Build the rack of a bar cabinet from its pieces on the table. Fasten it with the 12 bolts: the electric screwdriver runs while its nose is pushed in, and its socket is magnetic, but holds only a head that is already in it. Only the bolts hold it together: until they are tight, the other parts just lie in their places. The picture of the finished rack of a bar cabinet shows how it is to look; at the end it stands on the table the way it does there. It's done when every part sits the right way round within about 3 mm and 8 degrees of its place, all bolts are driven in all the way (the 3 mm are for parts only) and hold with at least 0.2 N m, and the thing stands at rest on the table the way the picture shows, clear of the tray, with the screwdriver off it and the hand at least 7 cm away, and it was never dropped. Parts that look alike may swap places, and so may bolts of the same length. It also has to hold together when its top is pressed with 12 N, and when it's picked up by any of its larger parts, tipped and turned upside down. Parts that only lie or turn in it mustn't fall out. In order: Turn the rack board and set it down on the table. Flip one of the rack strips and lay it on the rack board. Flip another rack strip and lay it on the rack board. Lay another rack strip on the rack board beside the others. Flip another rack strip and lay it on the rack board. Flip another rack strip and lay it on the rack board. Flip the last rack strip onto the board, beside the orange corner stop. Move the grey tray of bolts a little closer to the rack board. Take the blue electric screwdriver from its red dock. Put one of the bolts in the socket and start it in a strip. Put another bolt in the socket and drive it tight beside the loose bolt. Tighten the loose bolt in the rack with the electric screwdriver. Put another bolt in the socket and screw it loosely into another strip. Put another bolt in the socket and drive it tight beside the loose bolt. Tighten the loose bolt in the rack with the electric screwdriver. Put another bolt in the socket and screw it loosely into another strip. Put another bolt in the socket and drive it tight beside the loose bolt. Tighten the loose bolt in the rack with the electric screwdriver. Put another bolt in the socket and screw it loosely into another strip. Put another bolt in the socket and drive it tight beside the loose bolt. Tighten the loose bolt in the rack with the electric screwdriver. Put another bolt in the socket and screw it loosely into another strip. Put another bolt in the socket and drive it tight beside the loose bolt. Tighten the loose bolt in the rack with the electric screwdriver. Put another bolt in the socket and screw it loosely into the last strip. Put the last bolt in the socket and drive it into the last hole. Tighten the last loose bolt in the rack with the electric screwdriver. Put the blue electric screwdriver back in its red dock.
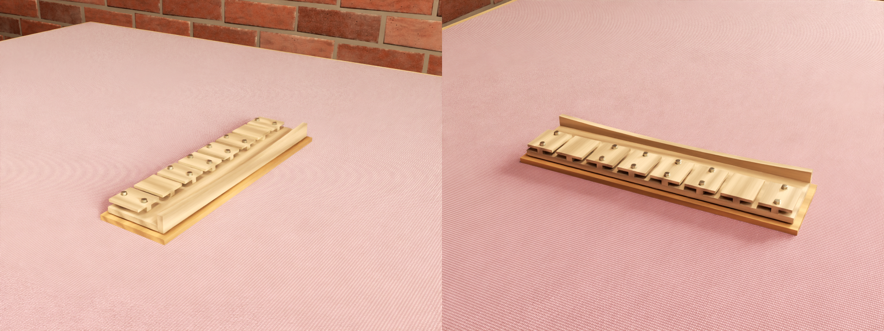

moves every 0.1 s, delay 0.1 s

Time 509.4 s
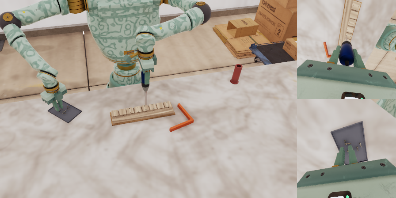C543 R388726474501600501561498579013e345630517 L497679474499600501478499597037e556618515

hold
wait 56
R500500500500497500487
R500500498500490500500
R501501496500482500500
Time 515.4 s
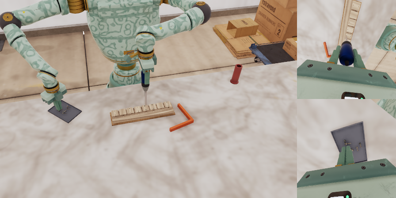C543 R388727474501600501558498582000e345630517 L497679474499600501478499597037e556618515

R501501495500475500500
R501501495500471500500
R500502495500472500500
R500502496500478500500
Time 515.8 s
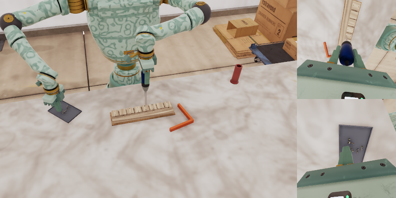C543 R389727472501600502524498597000e346630515 L497679474499600501478499597037e556618515

R500501497499485500500
R500500499499492500500
R500499500
hold
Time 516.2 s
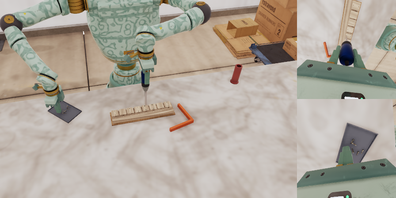C543 R389728471501600501504499600000e346631515 L497679474499600501478499597037e556618515

hold
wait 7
R500502501
R500506501
R500508501
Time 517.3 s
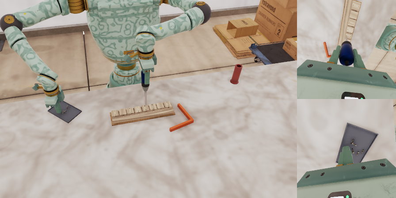C543 R389729471501600501505499600000e346631514 L497679474499600501478499597037e556618515

R501507501
R502505500
R504502500
R506500500e505498494
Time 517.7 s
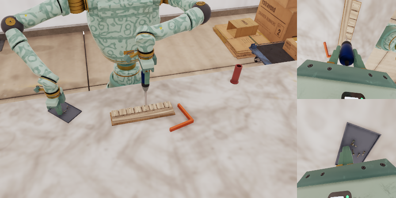C543 R389732471500600501504499600000e348632513 L497679474499600501478499597037e556618515

R508500499
R508500499
R507500500
R505499500
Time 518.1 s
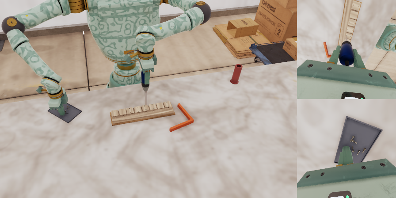C543 R392732471500600501505499600000e350632511 L497679474499600501478499597037e556618515

R504498500
hold
R501499500
hold
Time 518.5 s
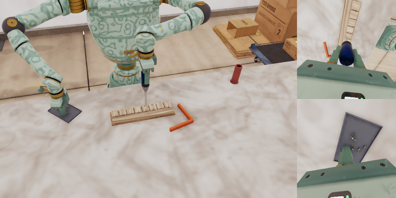C543 R394732470500600501504499600000e350632510 L497679474499600501478499597037e556618515

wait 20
R499496501
R498492501
R499488501
R502487501500500500514
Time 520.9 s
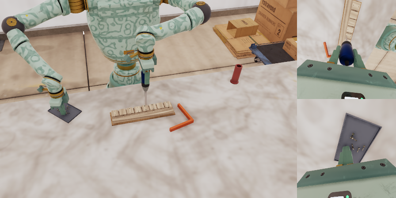C543 R394731470501600501504499600000e350632511 L497679474499600501478499597037e556618515

R506491500500500500513
R510496501
R515499501
R518500501
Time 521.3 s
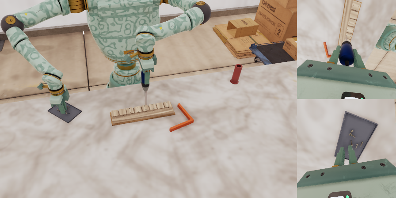C543 R396726470501600501505499600013e349630511 L497679474499600501478499597037e556618515

R515500502
R510499502
hold
R501499501
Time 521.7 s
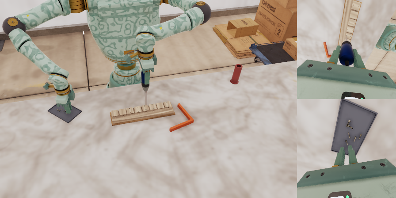C543 R402726471500600501505499600013e352631508 L497679474499600501478499597037e556618515

hold
hold
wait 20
R498500502500496500500
R495502504500490500500
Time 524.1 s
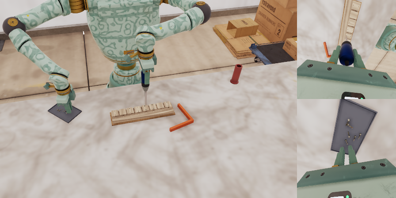C543 R402726471500600501504499600013e352631507 L497679474499600501478499597037e556618515

R494507504500490500500
R497512503
R500512501
R500508500
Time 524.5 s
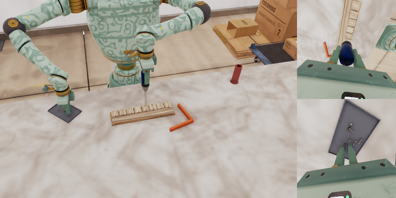C543 R400730472500600502493498600013e352632508 L497679474499600501478499597037e556617515

R500503500
hold
hold
hold
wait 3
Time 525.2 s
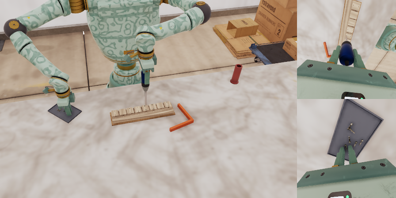C543 R401732472500600502493498600013e353633508 L497679474499600501478499597037e556618515

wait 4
R500499500500500500495
hold
hold
R500500501500500500497
hold
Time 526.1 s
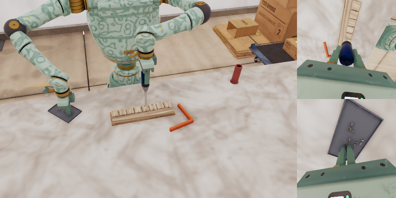C543 R400732472500600502493498600006e353633508 L497679474499600501478499597037e556618515

hold
hold
R500500501500500500497
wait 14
R500497500 L497496502
R499494501 L492492505
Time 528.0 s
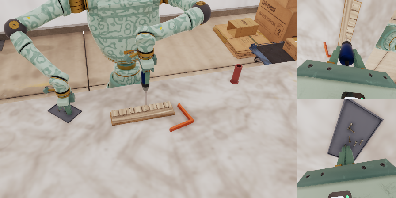C543 R401732472500600502493498600002e353633508 L497679474499600501478499597037e556618515

R499488501 L485487509
R500482500 L479483512
R506483502 L476482514
R515490507 L475482515
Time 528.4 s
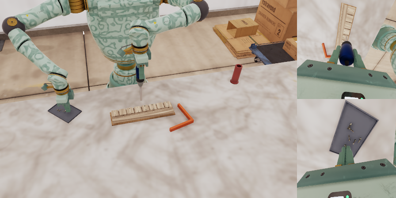C543 R401726472500600501493499600002e351631509 L489673478499600501478499597037e553614514

R527494512e510497488 L475483515
R538495517 L476483514
R541494518500503498500 L476483513
R540494517500509496500 L475483514
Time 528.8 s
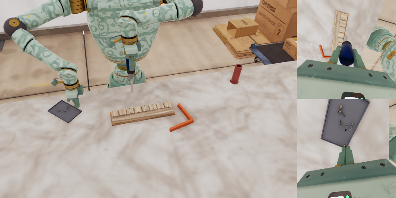C543 R414723478500600501494499600002e355630505 L479666484499600501478499597037e546608513

R533496513500521490500 L477490513
R524497508500534484500 L483500510
R519497506503542480500 L490506506
R517496504506544478500 L496508503
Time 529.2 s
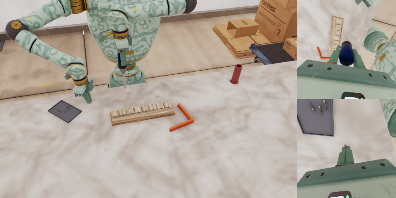C543 R427722482517599498531496595002e357632503 L470664489499600501478499597037e538604512

R517496503509545477500 L500505501
R517496504512543476500e485505519
R516495505515542476500 L500499500
R515495504518540475500
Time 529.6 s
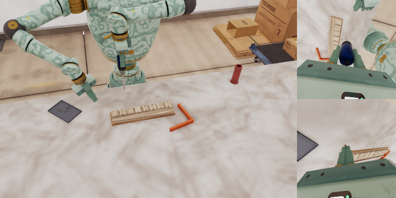C543 R434720484546588492576465555002e350635511 L470666489499600501478499597037e538605512

R516495505521538474500
R515494504523536474500
R514494504524531476500
R511495504522524479500
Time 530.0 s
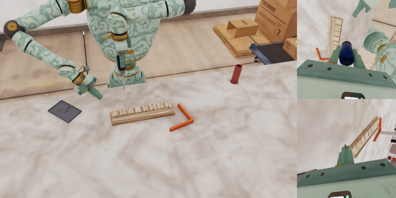C543 R440718485567573487573432501002e346639517 L470667489499600501478499597037e538606512

R509496503520520482500
R509497503519518483500
R509497503518515485500
R507497503518513485500
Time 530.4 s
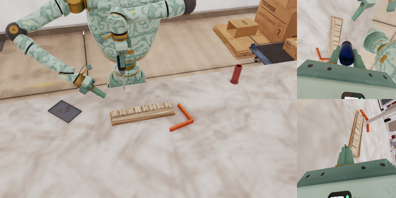C543 R445717487581556483545422457002e345644520 L470667489499600501478499597037e538606512

R508496503518512485500
R510496504523514481500
R514494504531516476500e506540533
R514493503537516472500e512546538
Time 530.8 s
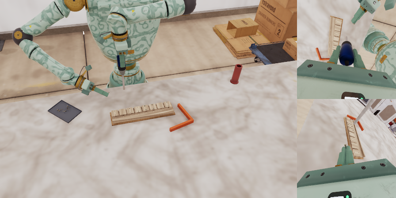C543 R450715488590538481511436424002e345656530 L470667489499600501478499597037e538606512

R514492503539513471500e519546539
R517493503535509474500e524542532
R523494504530506478500e527537524
R529496502519503486500e528531513
